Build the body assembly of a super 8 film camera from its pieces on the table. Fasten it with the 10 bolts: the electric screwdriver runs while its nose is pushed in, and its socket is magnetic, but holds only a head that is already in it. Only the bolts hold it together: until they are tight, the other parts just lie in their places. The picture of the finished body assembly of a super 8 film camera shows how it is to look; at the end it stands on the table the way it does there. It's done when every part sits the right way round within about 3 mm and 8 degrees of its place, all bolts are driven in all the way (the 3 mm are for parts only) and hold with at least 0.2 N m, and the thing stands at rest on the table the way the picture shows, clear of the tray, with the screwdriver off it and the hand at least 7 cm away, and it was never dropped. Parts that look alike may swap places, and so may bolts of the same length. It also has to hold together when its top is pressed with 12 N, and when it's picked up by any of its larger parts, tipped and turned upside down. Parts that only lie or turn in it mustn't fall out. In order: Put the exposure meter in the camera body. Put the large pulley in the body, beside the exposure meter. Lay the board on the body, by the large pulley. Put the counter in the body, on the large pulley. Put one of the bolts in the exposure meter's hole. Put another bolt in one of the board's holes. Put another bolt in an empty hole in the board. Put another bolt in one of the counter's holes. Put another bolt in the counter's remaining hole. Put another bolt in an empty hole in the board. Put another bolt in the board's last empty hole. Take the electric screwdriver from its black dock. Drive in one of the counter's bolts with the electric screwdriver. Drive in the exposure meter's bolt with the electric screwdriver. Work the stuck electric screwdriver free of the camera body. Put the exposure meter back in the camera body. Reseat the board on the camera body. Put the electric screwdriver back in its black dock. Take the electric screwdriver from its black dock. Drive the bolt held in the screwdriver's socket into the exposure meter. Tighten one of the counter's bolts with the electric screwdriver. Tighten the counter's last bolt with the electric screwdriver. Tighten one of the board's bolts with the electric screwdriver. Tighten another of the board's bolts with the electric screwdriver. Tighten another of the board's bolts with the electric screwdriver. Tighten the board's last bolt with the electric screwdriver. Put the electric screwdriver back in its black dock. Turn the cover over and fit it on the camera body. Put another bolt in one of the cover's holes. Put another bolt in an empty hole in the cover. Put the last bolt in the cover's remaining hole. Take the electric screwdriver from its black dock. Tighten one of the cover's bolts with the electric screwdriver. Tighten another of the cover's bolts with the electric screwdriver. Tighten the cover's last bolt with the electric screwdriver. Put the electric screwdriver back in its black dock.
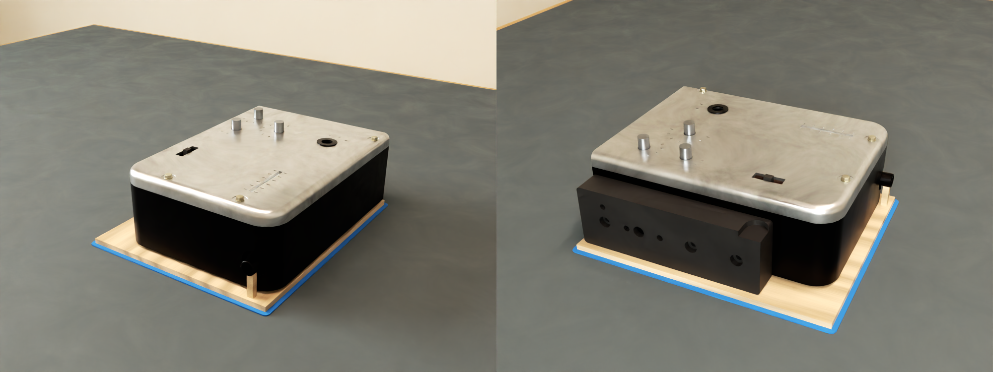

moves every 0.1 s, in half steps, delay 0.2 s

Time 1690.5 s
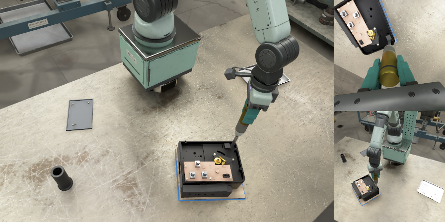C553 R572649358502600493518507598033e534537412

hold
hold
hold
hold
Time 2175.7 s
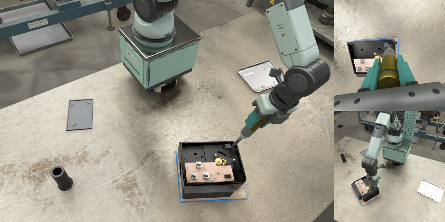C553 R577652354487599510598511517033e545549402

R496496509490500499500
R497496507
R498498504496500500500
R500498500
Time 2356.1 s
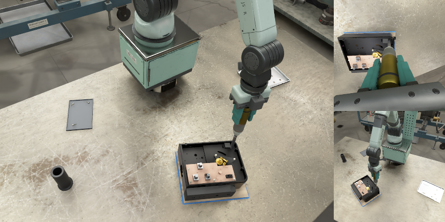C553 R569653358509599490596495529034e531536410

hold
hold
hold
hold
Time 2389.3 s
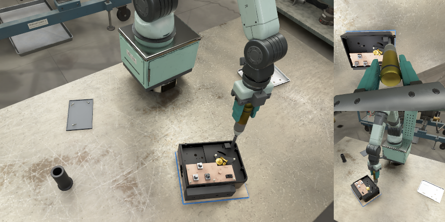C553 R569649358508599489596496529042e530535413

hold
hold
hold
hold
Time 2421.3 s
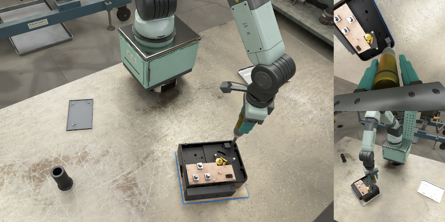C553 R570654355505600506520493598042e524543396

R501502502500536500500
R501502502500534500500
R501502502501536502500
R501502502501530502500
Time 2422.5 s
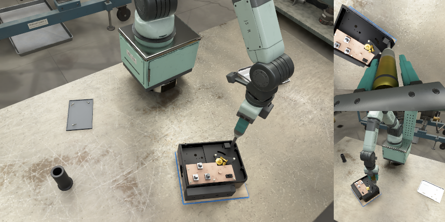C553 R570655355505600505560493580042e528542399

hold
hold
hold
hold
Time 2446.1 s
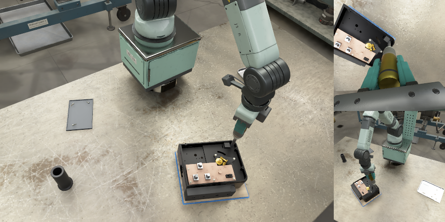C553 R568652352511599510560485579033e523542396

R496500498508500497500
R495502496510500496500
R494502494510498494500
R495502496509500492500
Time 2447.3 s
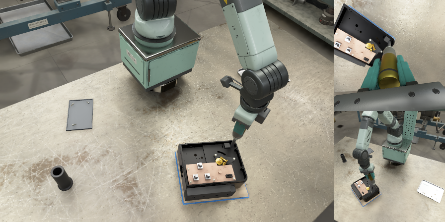C553 R567652351512598512559483579033e522543395

hold
hold
hold
hold
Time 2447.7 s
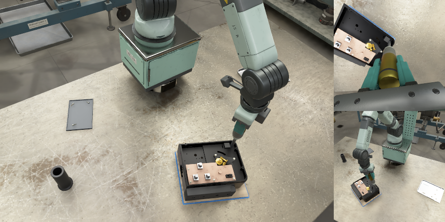C553 R567652351512598512559483579033e522543395

hold
hold
R498502497510500496500
R495502496510500494500
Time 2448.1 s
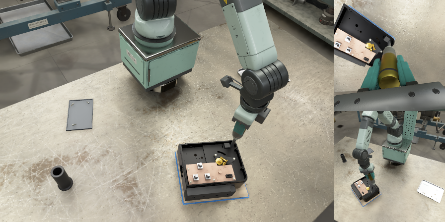C553 R567652351512598512559483579033e522543395

R495502496510500494500
R494502494512500493500
hold
hold
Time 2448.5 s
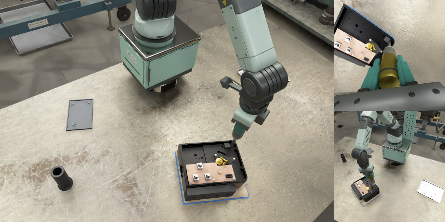C553 R567652350513598514559481578033e521544393

hold
R497500499
hold
R499500498
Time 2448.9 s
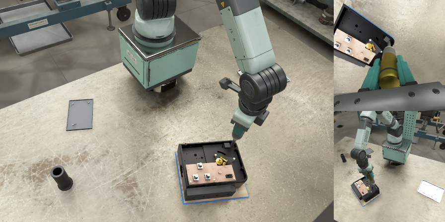C553 R567652350514598515559479578033e520544393

hold
hold
R497502499
hold
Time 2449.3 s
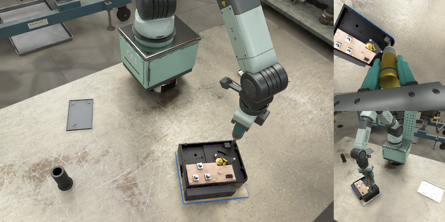C553 R567651350513598515559480578033e521544393

hold
hold
hold
hold
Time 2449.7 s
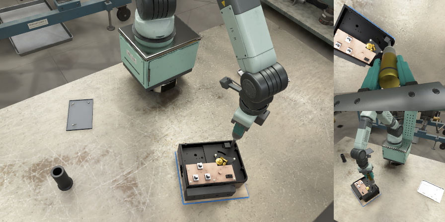C553 R567651350513598515559480578033e521544393

R496502498510500494500
R494502494510500494500
R494504494511500491500
R495502496511500491500
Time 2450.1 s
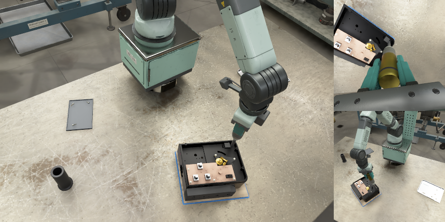C553 R566651350514598516559478578034e520544393

R493504497
R496502498
hold
R496502498
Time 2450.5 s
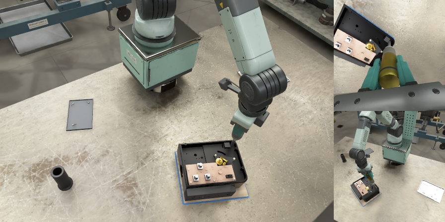C553 R566651349515597517558477578033e519544392

hold
R496502498
hold
R496502498
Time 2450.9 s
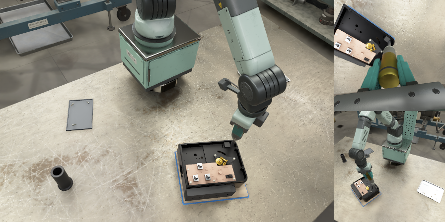C553 R566650349515597517558477578034e519544392

hold
hold
hold
hold
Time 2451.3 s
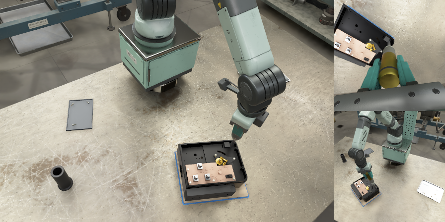C553 R566650349515597517558477578033e519544392

R497506499
R497504499
hold
hold
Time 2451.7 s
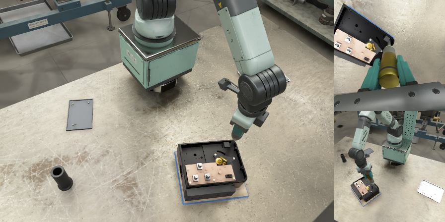C553 R566650349515597517558477578032e519544392

hold
hold
hold
hold
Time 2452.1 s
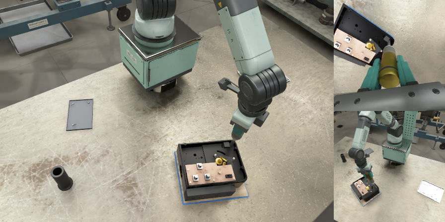C553 R566650349516597517558477578034e519544392

hold
hold
hold
hold
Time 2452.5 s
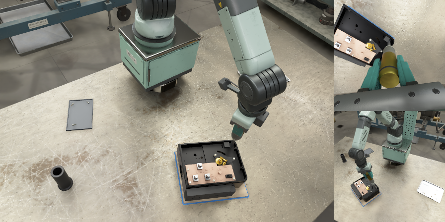C553 R566650349515597517558477578033e519544392

hold
hold
hold
hold
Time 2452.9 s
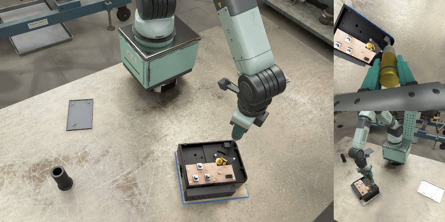C553 R566650349515597517558477578033e519544392

hold
hold
hold
R496502498
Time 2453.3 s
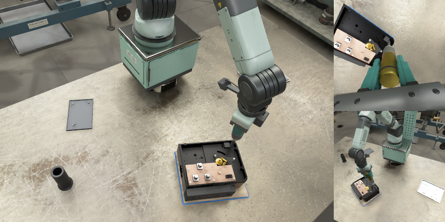C553 R566650349515597517558477578033e519544392

hold
R496502498
R496500498
hold
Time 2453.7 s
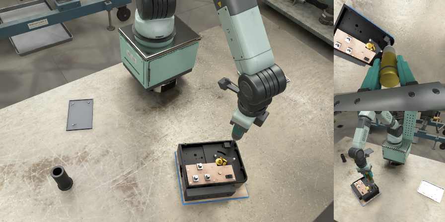C553 R566650349516597517559477578034e519544392

hold
hold
hold
R497502499
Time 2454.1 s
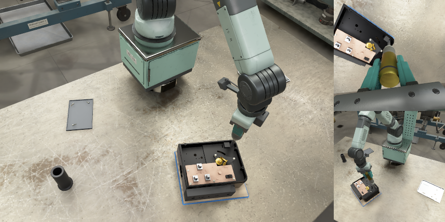C553 R565649348515597517558477578033e519544392

hold
hold
hold
hold
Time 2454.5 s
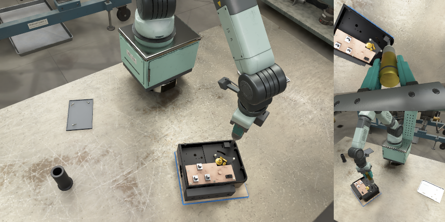C553 R565649348516597517558477578034e519544392

hold
R497506499
R497504499
hold
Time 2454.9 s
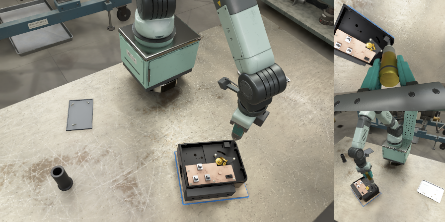C553 R565649348516597517559477578033e519544392

R497504499
R497504499
hold
hold
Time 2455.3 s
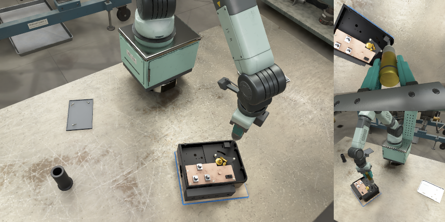C553 R565649348517597518558476578034e519544392

hold
hold
hold
hold
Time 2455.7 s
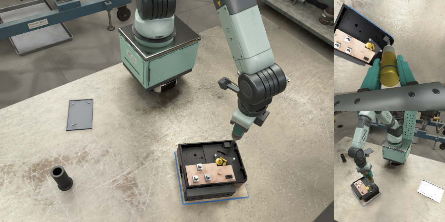C553 R565649348517597518558476578033e518544392

hold
hold
hold
hold
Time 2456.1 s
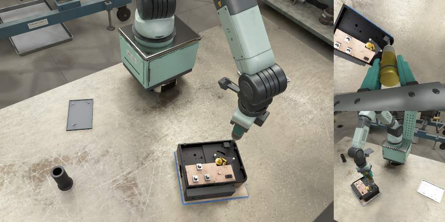C553 R566649348516597518558476578034e519544392

hold
hold
hold
hold
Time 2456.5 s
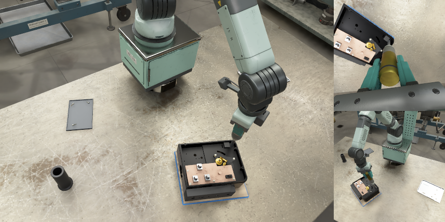C553 R566649348516597517558476578033e519544392

hold
R496508500
R497504499
hold
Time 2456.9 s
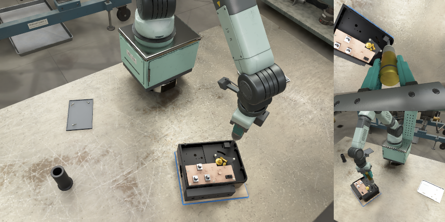C553 R566649349516597517558477578033e519544392

R496504498
hold
hold
hold
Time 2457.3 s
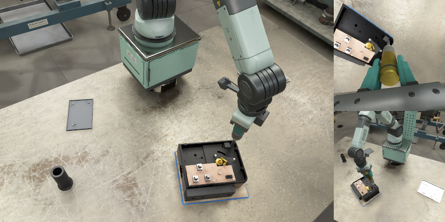C553 R566649348517597518558476578033e518544392

hold
hold
hold
hold
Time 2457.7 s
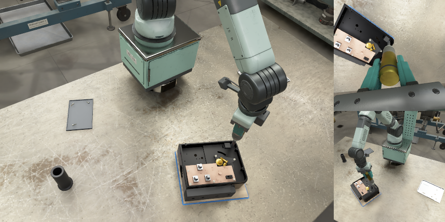C553 R566649348516597517558477578034e519544392

hold
hold
hold
hold
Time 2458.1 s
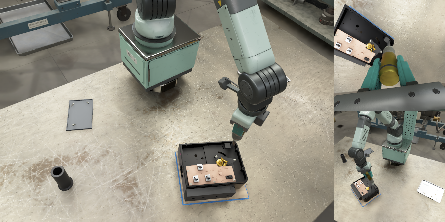C553 R566649348515597517558478578033e519544392

hold
hold
hold
hold
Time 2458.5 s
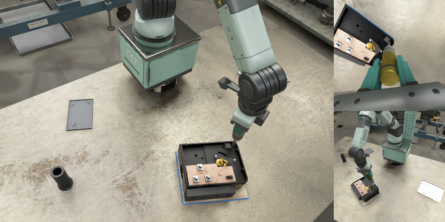C553 R566649348515597517558478578034e519543393

hold
hold
hold
hold
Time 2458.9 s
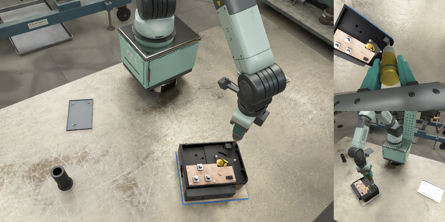C553 R566649348517597517558476578034e518544392

hold
hold
hold
hold
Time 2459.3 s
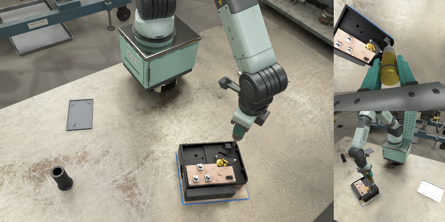C553 R566649348515597517558478578034e519544393

hold
hold
hold
R494502499
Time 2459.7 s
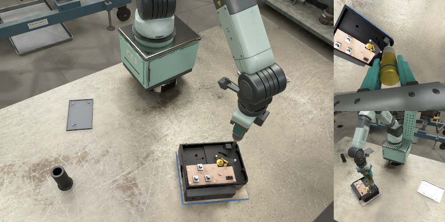C553 R566649348516597517558477578034e519543393

R494502499
R494502499
R494502499
R495500496
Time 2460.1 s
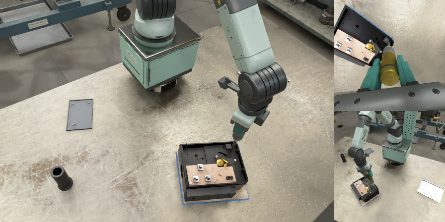C553 R566648348516597517558476578034e518543393

hold
hold
hold
hold
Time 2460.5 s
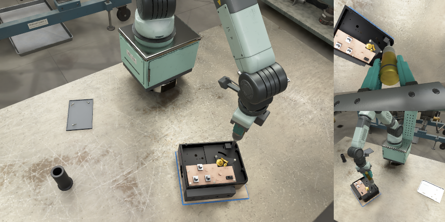C553 R565648348516597518558476578034e518543393

hold
hold
hold
R496506500
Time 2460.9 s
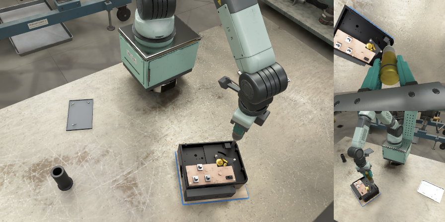C553 R565648348515597517559477578034e519543393

R496504500
hold
hold
hold
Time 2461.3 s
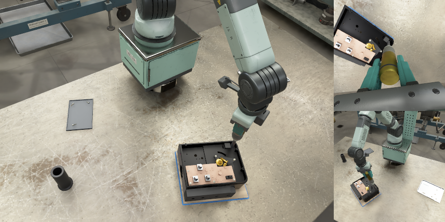C553 R565648348516597517558477578034e518543393

R496506498
R496504498
hold
hold
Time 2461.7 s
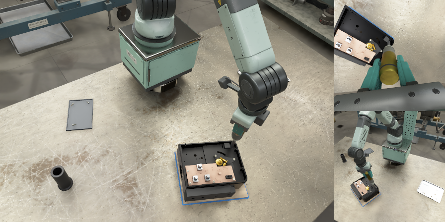C553 R565648348515597518558477578034e519543393

hold
hold
hold
hold
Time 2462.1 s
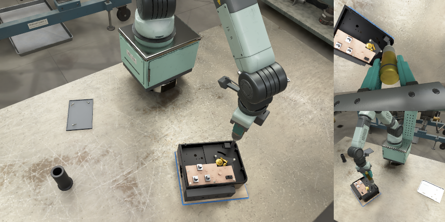C553 R565648348516597517558477578034e518543393

hold
hold
hold
hold
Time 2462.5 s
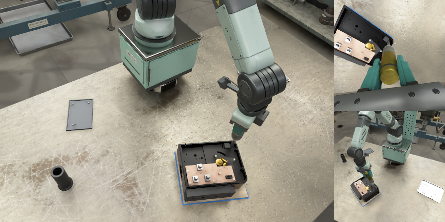C553 R565648348516597518558476578034e518544392

R497504499
hold
hold
hold
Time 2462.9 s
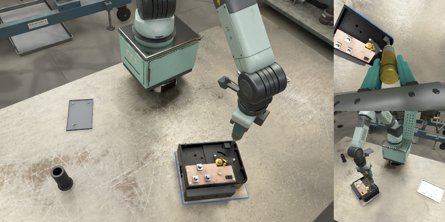C553 R565648348516597518558476578034e518543393

hold
hold
R497506499
R497504499
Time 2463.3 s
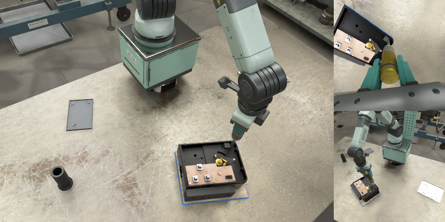C553 R565648348516597518558476578034e518543393

hold
hold
hold
hold
